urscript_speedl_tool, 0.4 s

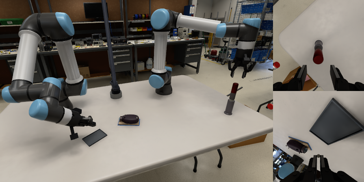R -262 492 649, 49 69 54, -87 44 24, 6. L 594 305 840, 1 100 0, -93 1 37, 48. Camera 581, -2 43 91, 100 4 0

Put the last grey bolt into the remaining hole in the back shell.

speedl(in_tool([-0.036, -0.038, -0.005, -0.09, 0.04, -0.70]), a=5) # right
rq_move(255) # right
speedl(in_tool([0.000, 0.000, 0.000, 0.00, 0.00, 0.00]), a=5) # left
rq_move(111) # left
